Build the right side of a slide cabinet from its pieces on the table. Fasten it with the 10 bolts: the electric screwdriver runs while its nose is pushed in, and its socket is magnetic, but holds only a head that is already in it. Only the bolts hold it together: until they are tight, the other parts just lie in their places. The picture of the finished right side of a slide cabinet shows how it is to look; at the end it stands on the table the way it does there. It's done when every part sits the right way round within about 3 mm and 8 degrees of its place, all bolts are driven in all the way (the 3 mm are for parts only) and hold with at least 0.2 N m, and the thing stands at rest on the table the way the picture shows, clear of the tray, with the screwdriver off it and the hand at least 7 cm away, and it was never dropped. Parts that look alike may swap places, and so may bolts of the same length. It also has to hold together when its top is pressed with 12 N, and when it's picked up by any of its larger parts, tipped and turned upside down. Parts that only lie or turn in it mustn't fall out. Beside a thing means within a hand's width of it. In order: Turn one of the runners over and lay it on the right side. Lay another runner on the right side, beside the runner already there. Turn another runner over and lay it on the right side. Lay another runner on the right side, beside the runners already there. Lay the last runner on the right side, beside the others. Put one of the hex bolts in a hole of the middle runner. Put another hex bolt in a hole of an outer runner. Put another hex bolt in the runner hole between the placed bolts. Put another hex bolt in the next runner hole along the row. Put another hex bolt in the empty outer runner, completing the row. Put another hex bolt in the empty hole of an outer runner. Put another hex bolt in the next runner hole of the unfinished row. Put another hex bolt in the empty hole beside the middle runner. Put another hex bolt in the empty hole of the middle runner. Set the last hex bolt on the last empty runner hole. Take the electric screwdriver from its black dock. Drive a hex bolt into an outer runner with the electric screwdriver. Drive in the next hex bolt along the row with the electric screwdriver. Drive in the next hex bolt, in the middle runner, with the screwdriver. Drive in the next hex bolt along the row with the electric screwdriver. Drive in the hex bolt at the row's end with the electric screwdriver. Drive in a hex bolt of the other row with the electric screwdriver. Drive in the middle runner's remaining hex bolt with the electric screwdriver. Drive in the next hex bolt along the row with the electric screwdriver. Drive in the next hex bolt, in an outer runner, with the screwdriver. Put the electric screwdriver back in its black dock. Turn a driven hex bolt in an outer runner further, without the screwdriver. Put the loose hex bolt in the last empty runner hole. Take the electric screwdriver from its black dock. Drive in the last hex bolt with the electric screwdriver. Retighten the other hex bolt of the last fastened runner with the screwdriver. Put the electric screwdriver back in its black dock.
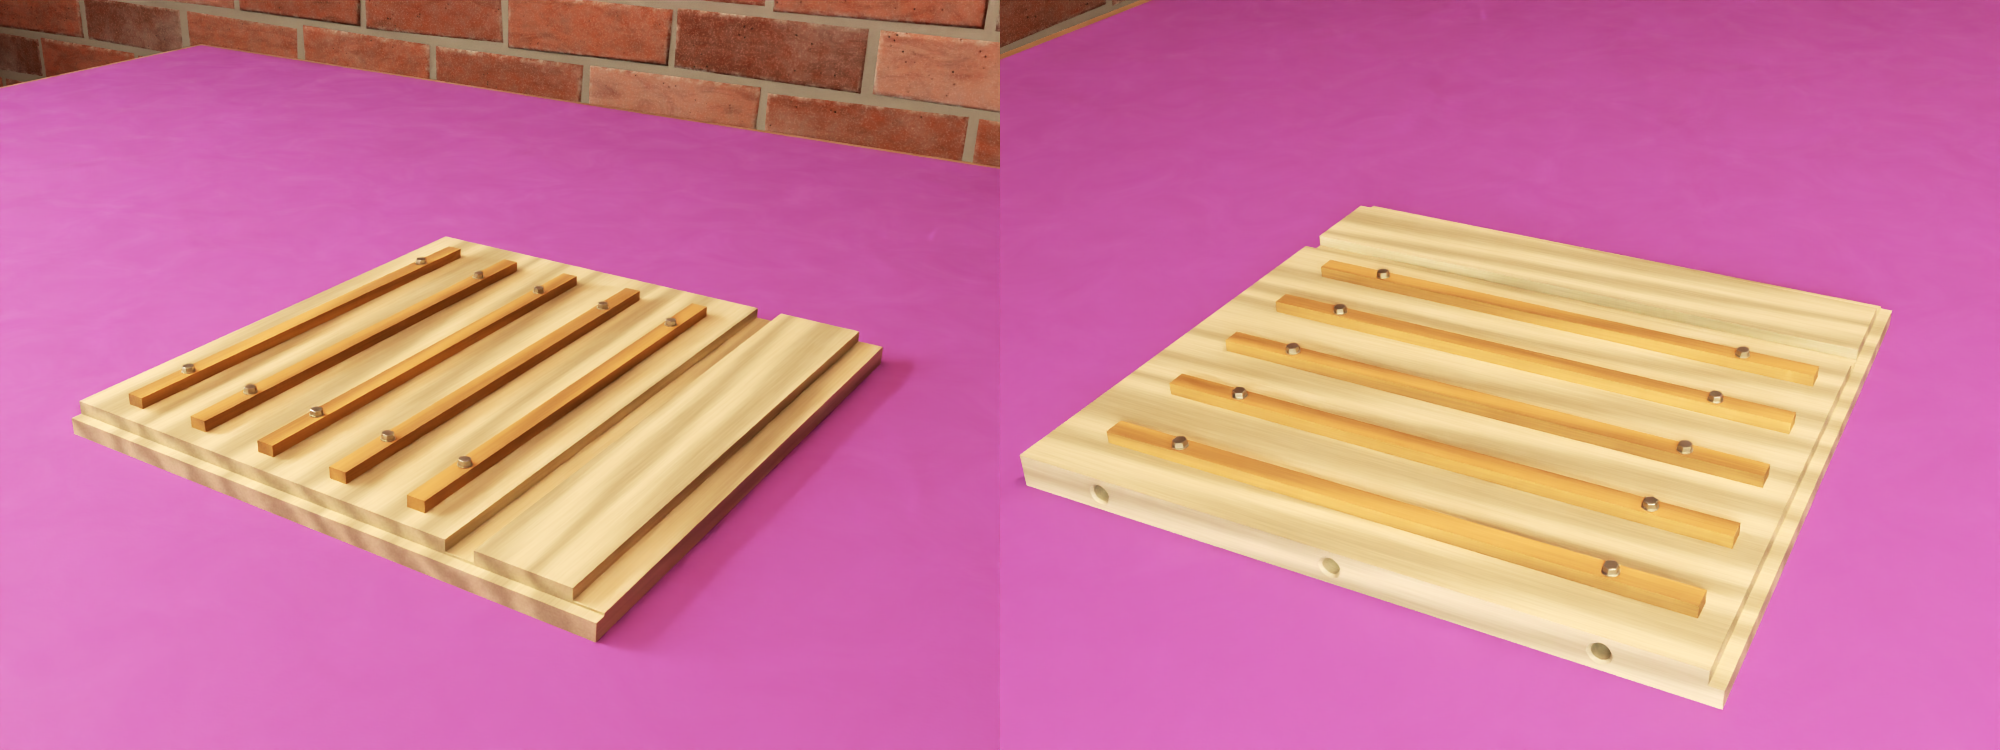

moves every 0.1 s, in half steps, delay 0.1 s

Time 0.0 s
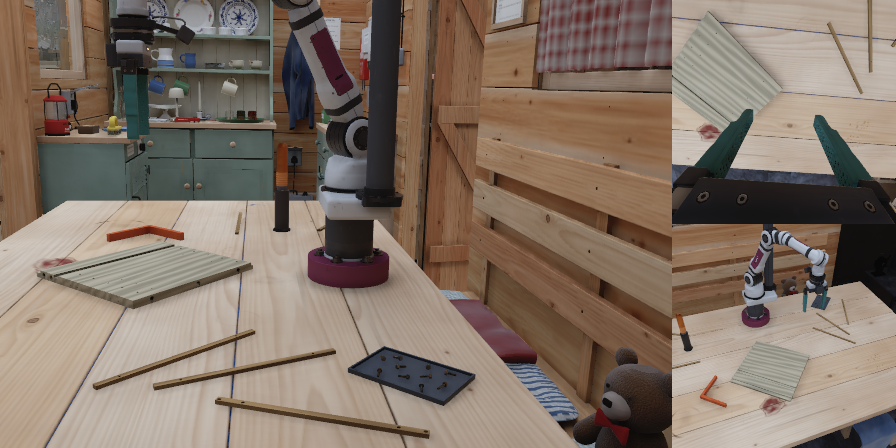C512 R420520506501600500513500401080

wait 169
R500500500500500500464
R504502494500496500500
R509506487500488500500
R520510476500476500500
R529514463500464500500
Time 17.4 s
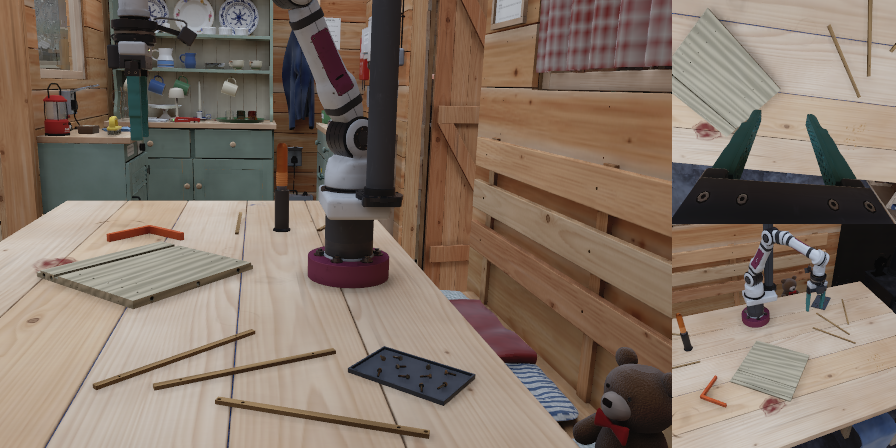C512 R421521504501600501519500402052

R539518451500454500500
R545524444500446500500
R549526438500442500500
R549528434499440498500
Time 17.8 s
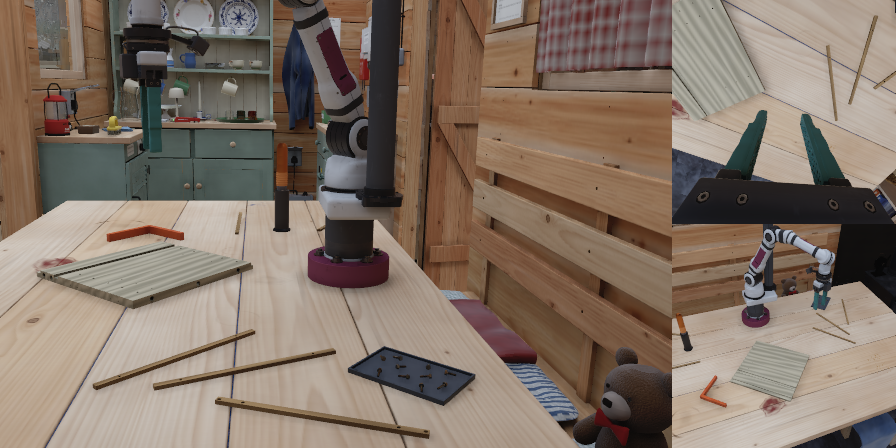C512 R429525494500600501551501414044

R549528434497440499500
R548530436497442499500
R549532438499442498500
R549534438499442498500
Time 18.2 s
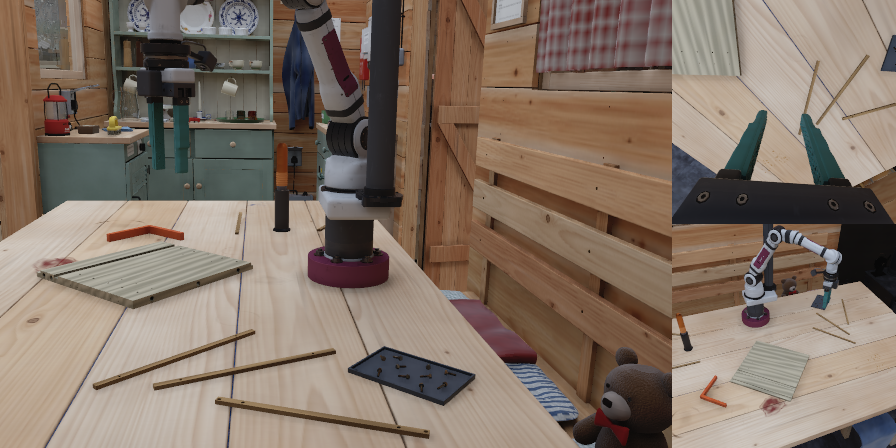C512 R439531481500600502582501443044

R549536438497442499500
R547536439498442501500
R545538440498440501500
R546540437497442499500
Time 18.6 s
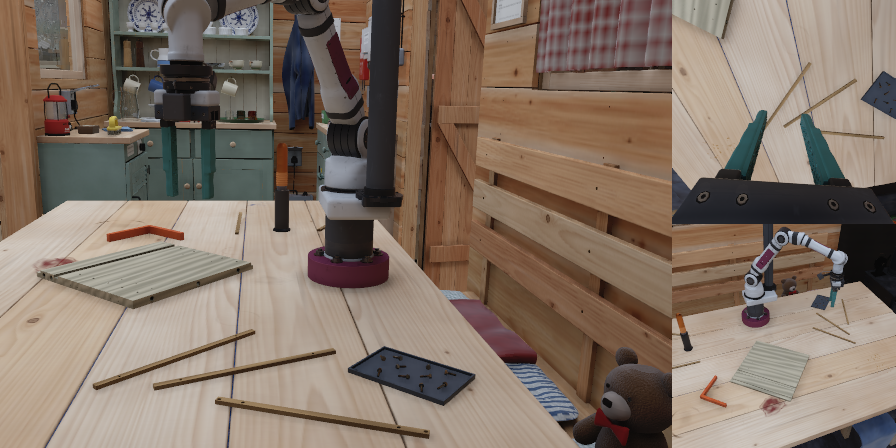C512 R449538468499600502598501482044

R548542436497442499500
R548544436497440499500
R548544436497440499500
R547546435497442499500
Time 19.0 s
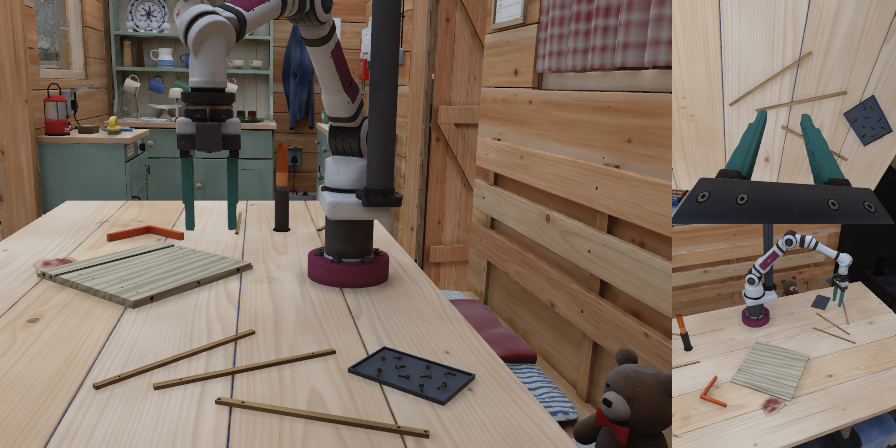C512 R459547455500600501597500524044

R547548435498442501500
R547550435498442501500
R547550435497442499500
R548552436497442499500
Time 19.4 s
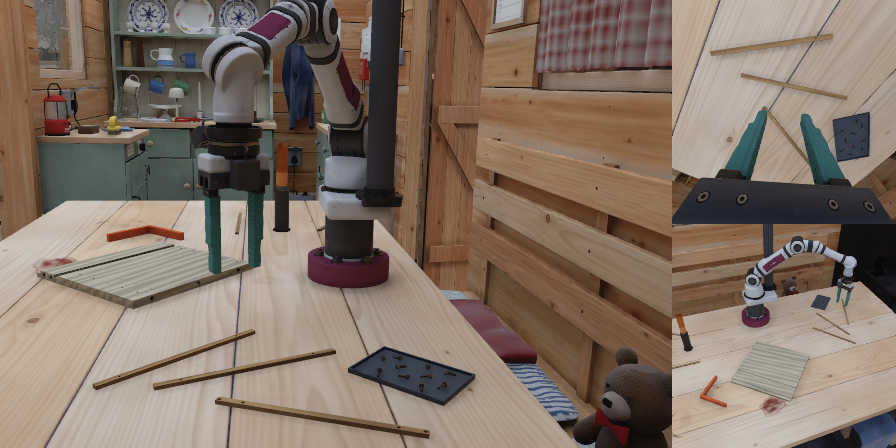C512 R469557442499600501579500562044

R550554436497440499500
R550556436497442499500
R544552443497446499500
R537544450497454499500
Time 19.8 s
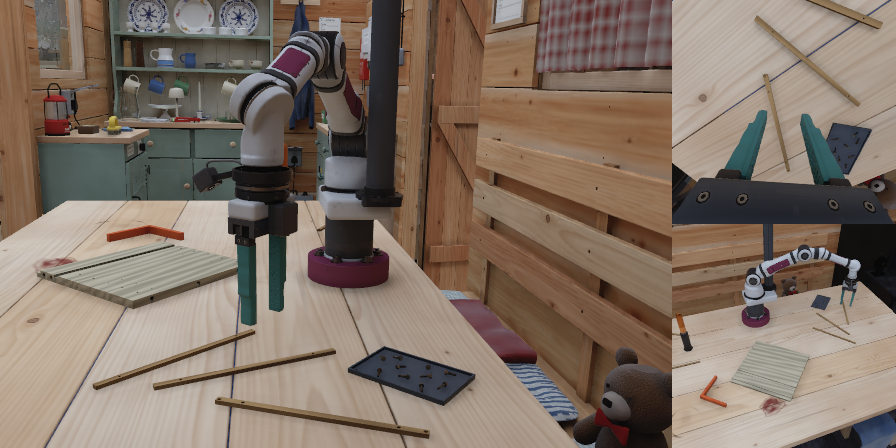C512 R479569428499600501547499589044

R526532462497466499500
R517522475497476499500
R507512486
R501504493498496501500
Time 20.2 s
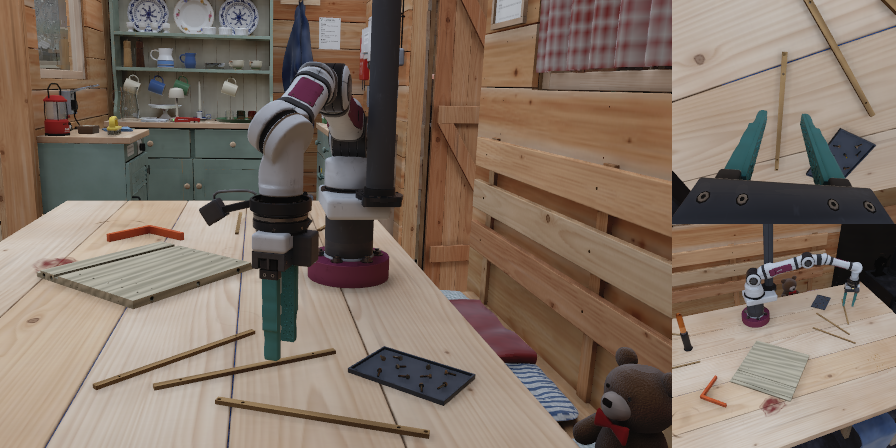C512 R484575422499600500525500597044

hold
hold
hold
hold
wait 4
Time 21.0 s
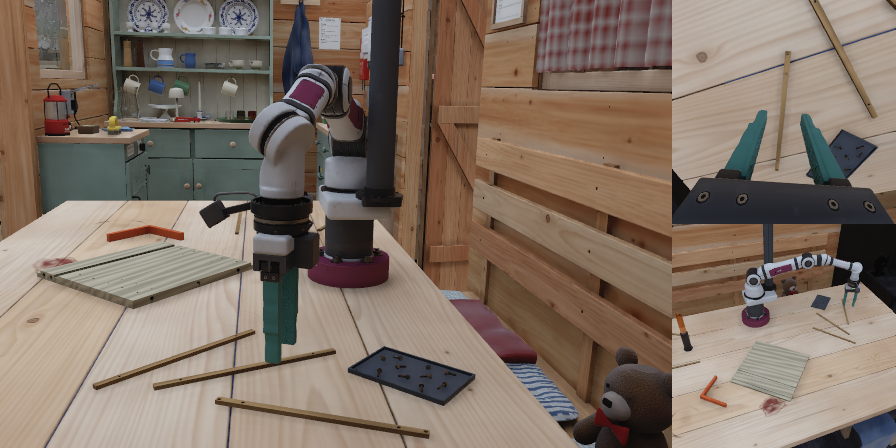C512 R484575421499600500525501597044

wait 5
R500504500500500500476
R500514500
R499530498
R499548498
R500562500
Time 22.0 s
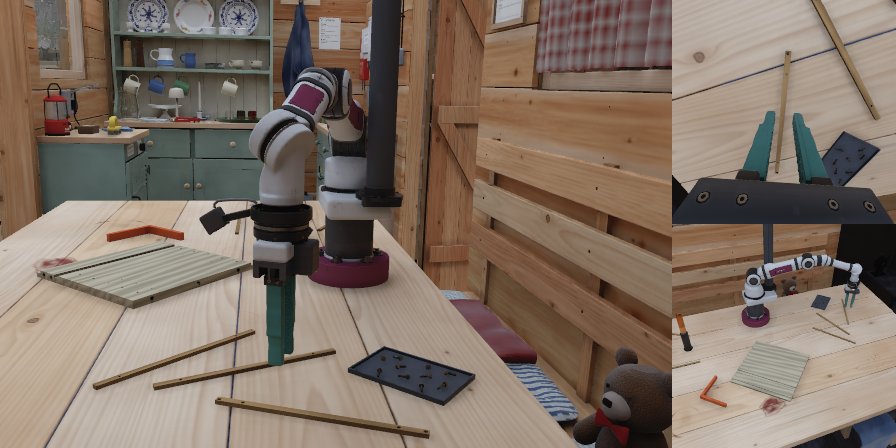C512 R484578421499600500525500597020

R500564500
R500558500
R499542498
R499526498
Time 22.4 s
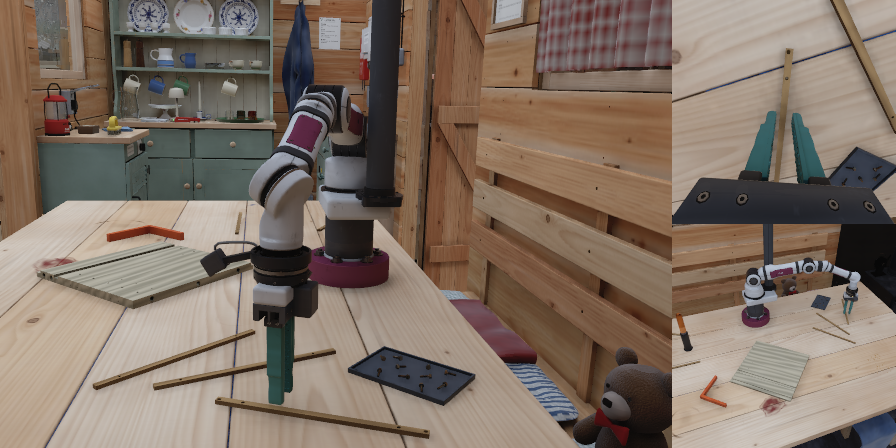C512 R484591421499600500525500597020

R499514498
R501508497
hold
hold
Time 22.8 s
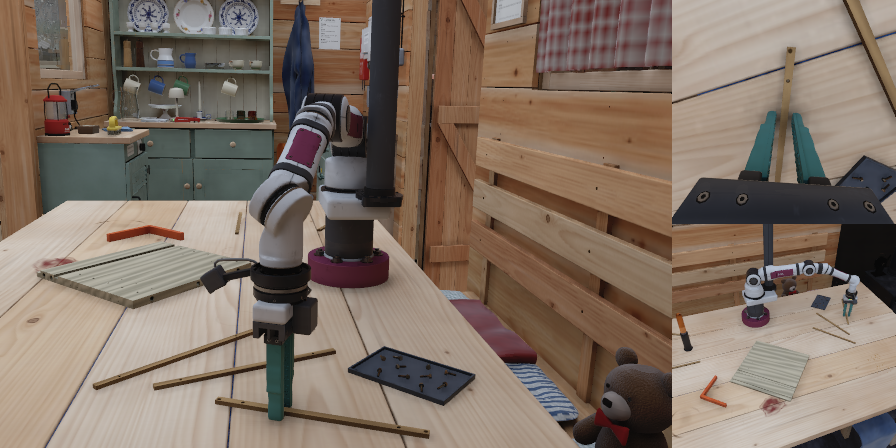C512 R484594421499600500525500597020

R500500500500500500480
hold
hold
hold
hold
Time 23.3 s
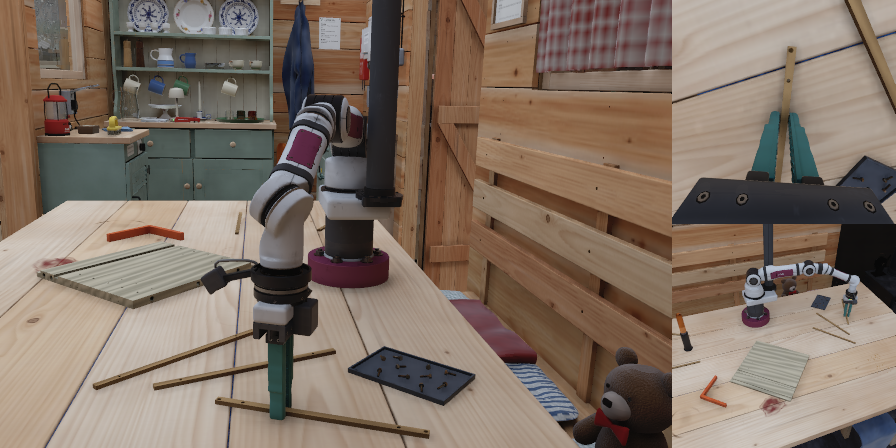C512 R484595421499600500525500597009

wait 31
R500496500
R499490503
R495478509501506502500
R492466517503514503500
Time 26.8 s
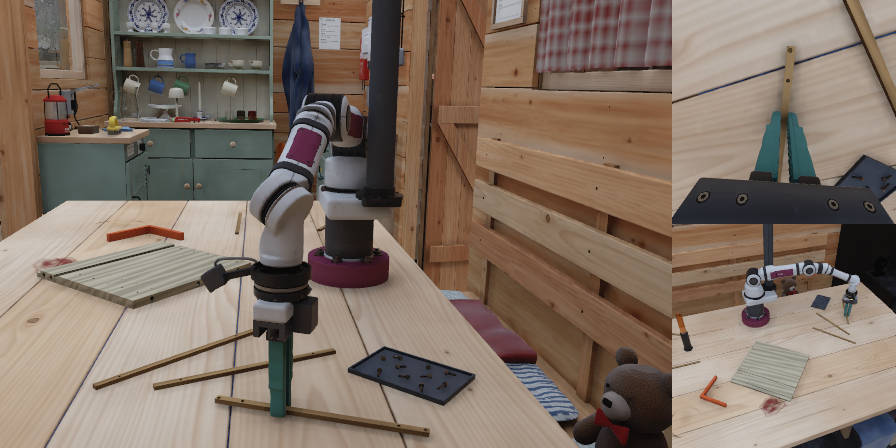C512 R484594421499600500525500597008

R485458529508524507500
R479454540511536510500
R473454552516546515500
R468458561516552517500
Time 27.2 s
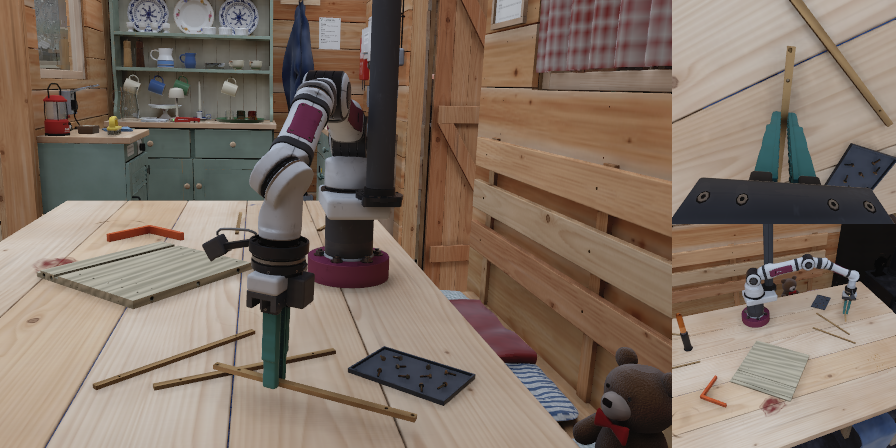C512 R481586426495600504540499591008

R465462564517556519500
R465464564517556519500
R467466563518556520500
R467468563516556521500
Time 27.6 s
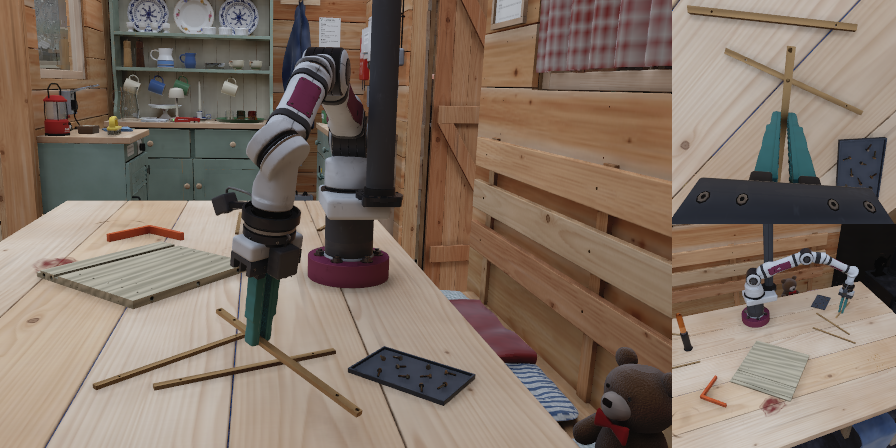C512 R474577439487598518572497569008

R465470564517556523500
R465472564517554523500
R467474563517554523500
R467476563515554524500
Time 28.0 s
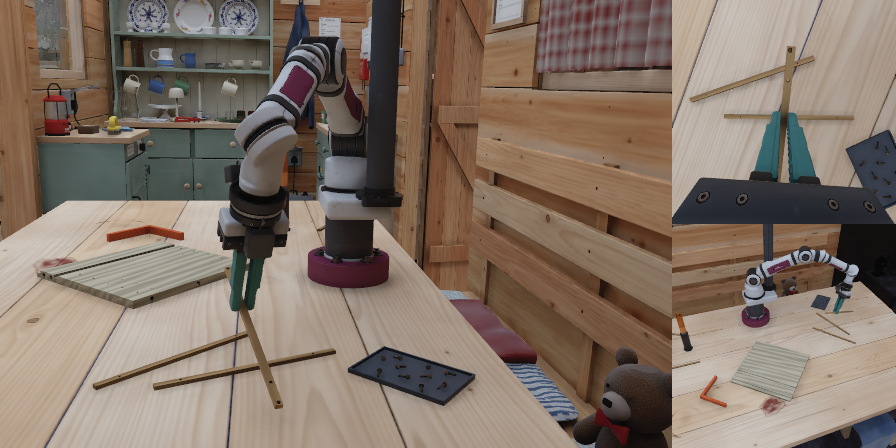C512 R466570454482592536594506532008

R468480565515554524500
R466484566515556524500
R468486565517554523500
R468488565518554525500
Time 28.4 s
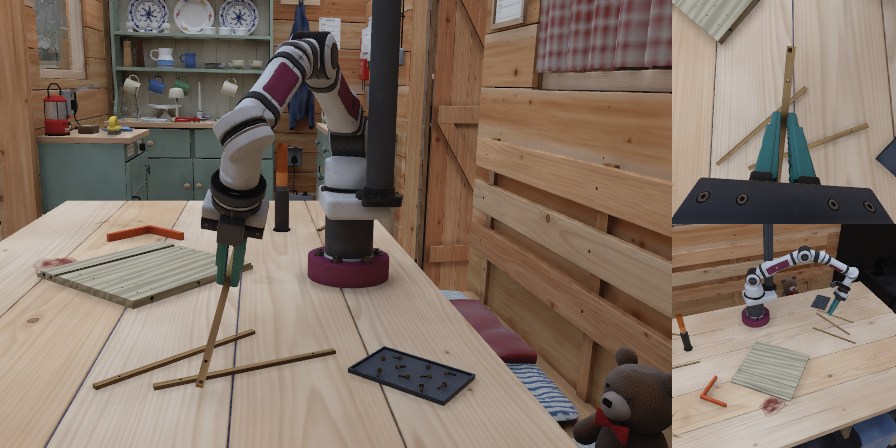C512 R461566465484586549598519500008

R470492564518552525500
R471494566519552527500
R471498566519552527500
R471500566519554527500
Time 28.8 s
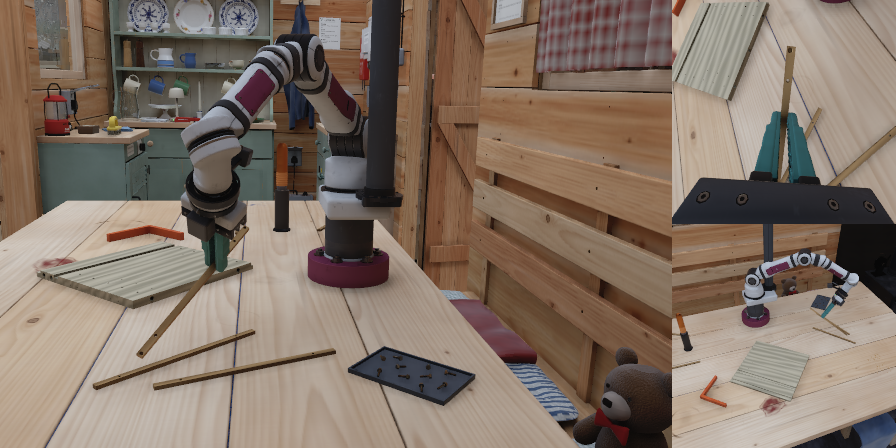C512 R454564480492575565584540465008

R471506566521552526500
R472508563521552526500
R470512564521550526500
R470516564520550524500
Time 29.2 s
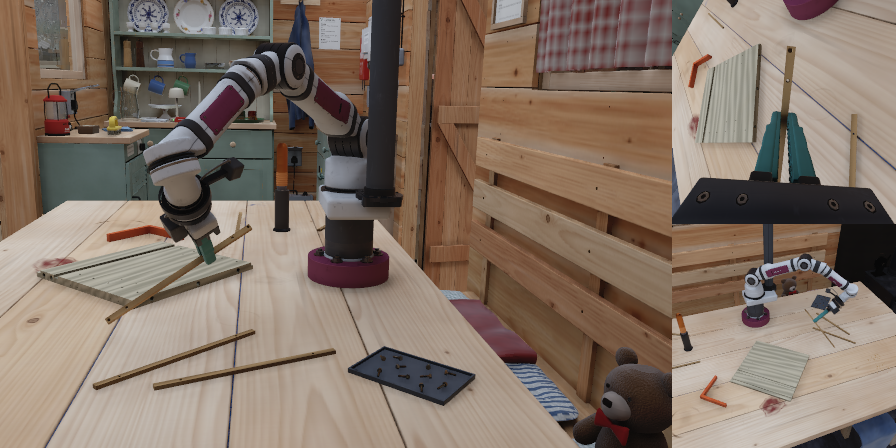C512 R449565492503567575561558446008

R471522566522550523500
R472526563524550524500
R472528563524548524500
R472530563524548524500
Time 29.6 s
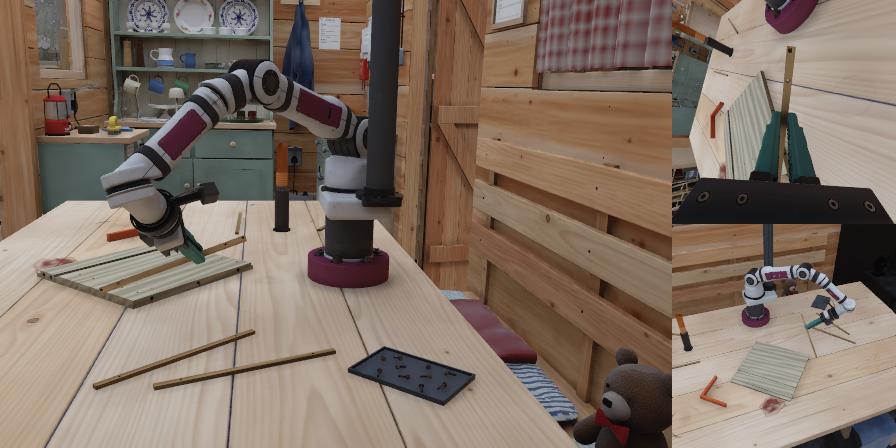C512 R443569505521557580528575440008

R474532564526548523500
R475536562525546521500
R479540556524542520500
R484544547521536517500
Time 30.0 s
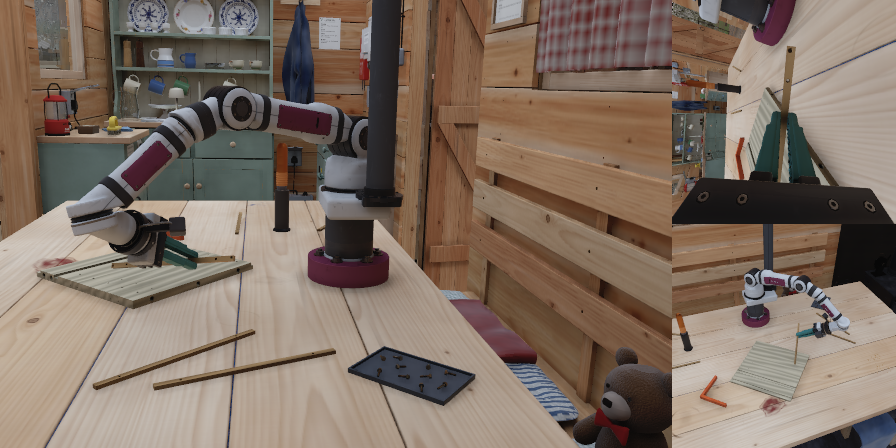C512 R437576518541547578495587451008

R488542532515524513500
R491540519510514507500
R495534509504506505500
R497526503501502502500
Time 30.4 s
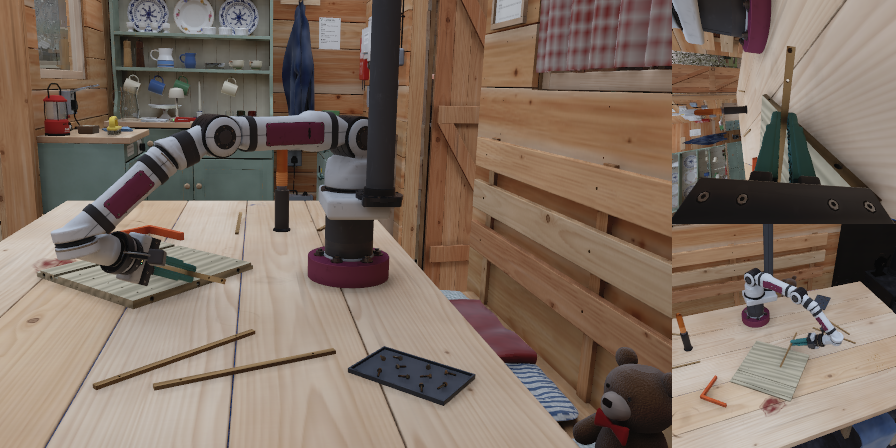C512 R435585525552542574478591464008

R497516499
R498510501
R500504500
hold
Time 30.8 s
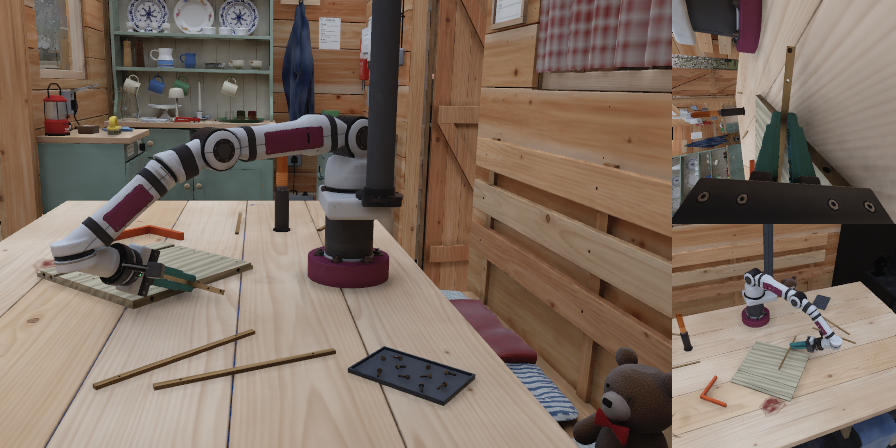C512 R435589526553542574477591465008

hold
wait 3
R500500500500500500515
R500500500500500500508
hold
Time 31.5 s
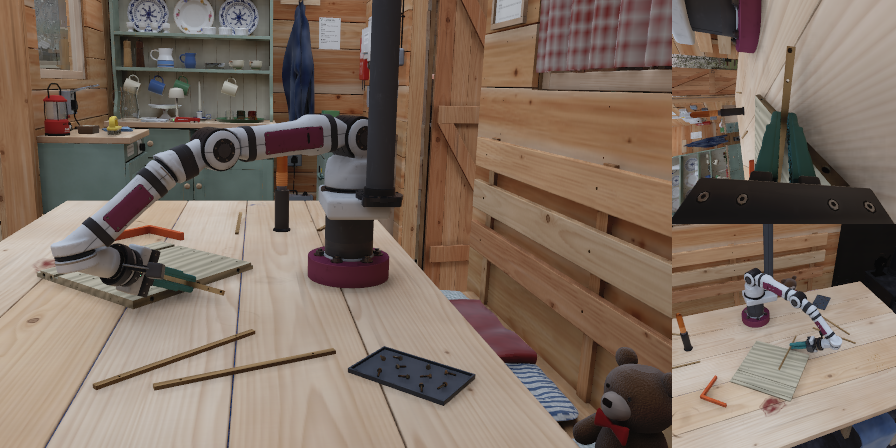C512 R435589526552542574477591465009

hold
R499500498
R498498496
R496496495
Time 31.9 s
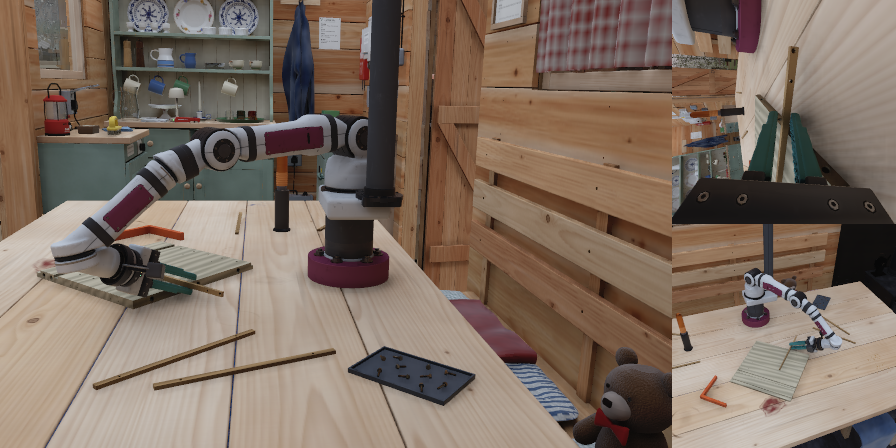C512 R435589526552542574477591465016

R494494492496500502500
R492492493494500505508
R493492494489500509500
R495494498482500513500
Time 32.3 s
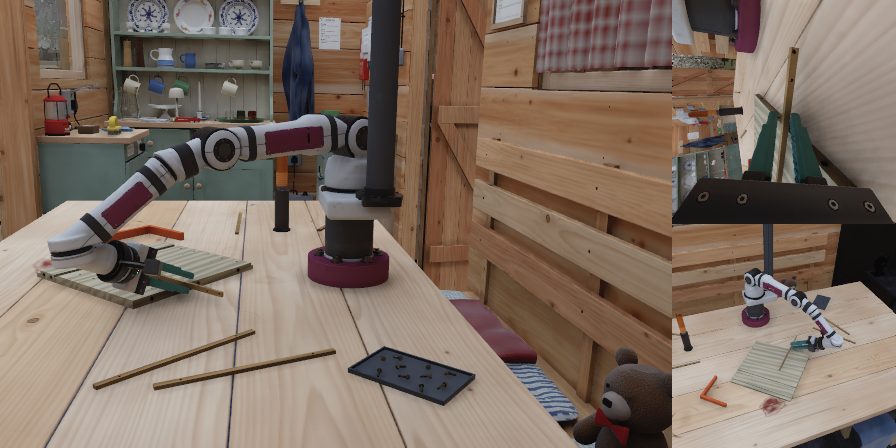C512 R434588524552544573476590463016

R499496498474500516500
R501496497472500520500
R499496498471500522500
R500496500471500522500
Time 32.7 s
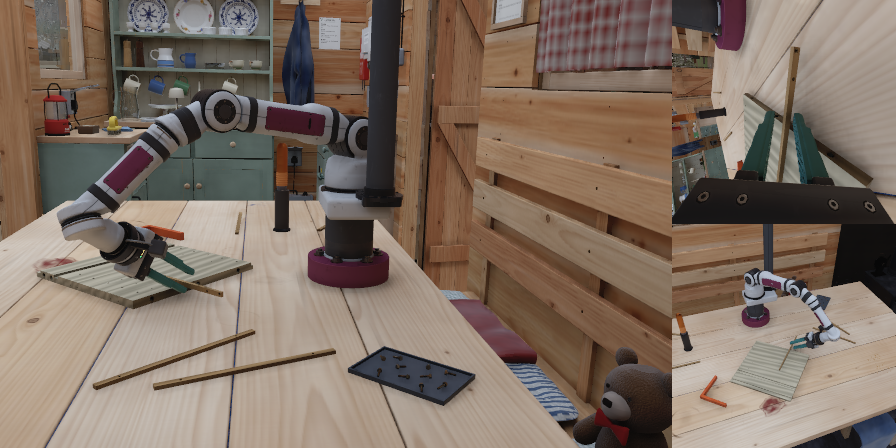C512 R433587524546561565467579449024

R500496500470500520500
R500496500470500520500
R500494500470500520500
R501494502470500520500
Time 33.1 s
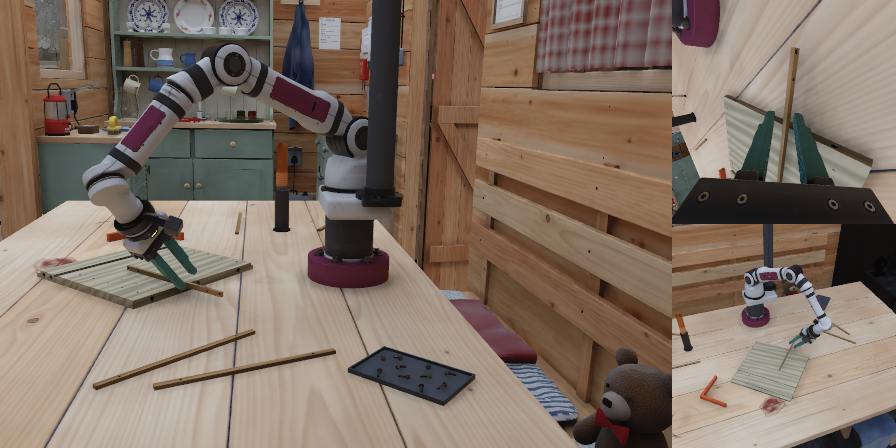C512 R434586524535579550456561434024

R501496502470500520500
R501496502470500520500
R500494500472500520500
R500494500472500520500
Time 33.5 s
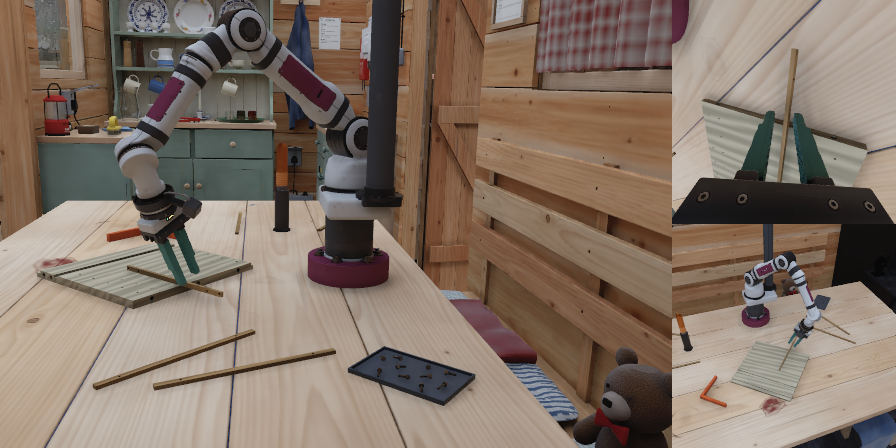C512 R434586525522593531448538423024

R499496503471500522500
R499496503472500520500
R500496500474500516500
R500498500482500513500
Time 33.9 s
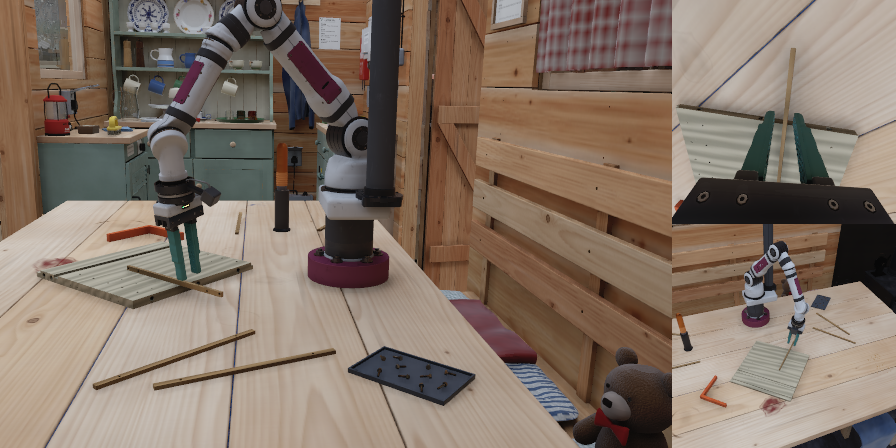C512 R434585525508599510445513418024

R501498502489500509500
R500498500494500505500
hold
hold
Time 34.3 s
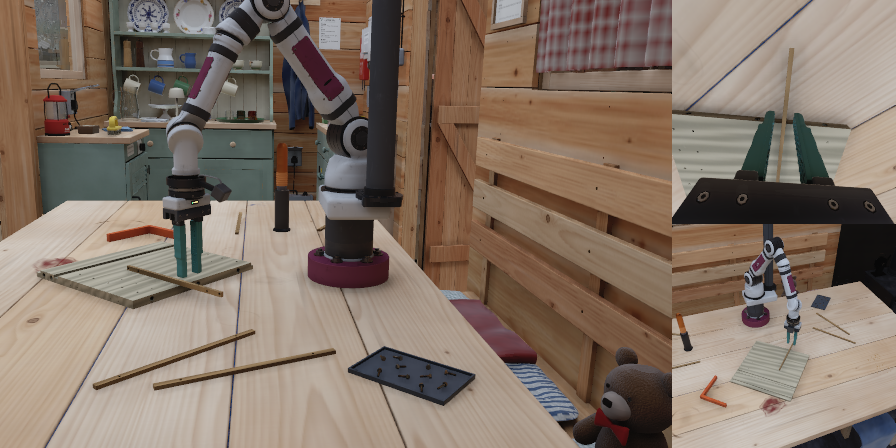C512 R434584525501600500444501417024

hold
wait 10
R500500500500500500496
R500504500
R500508500
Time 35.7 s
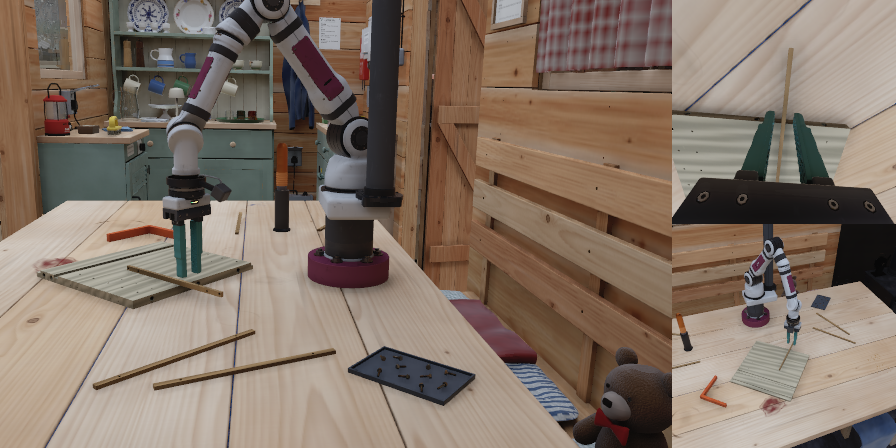C512 R434584525501600500444501417024

R498512501
R497516499
R499520498
R500518500
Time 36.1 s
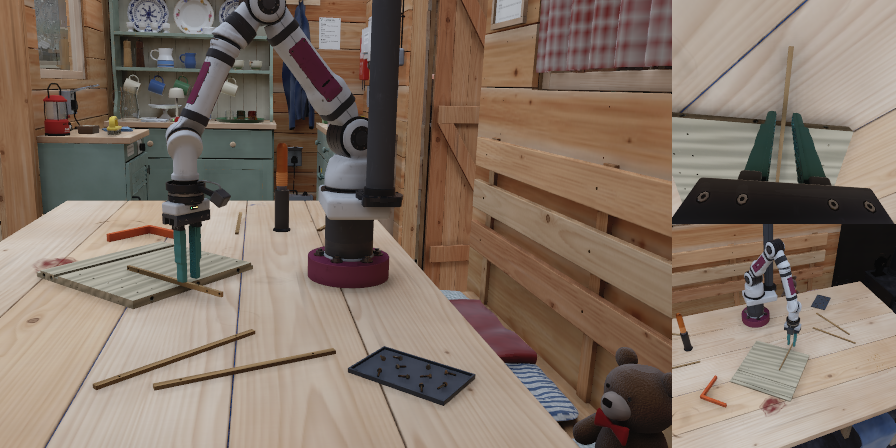C512 R434587525501600500444501417020

R501514502
R500510500
hold
hold
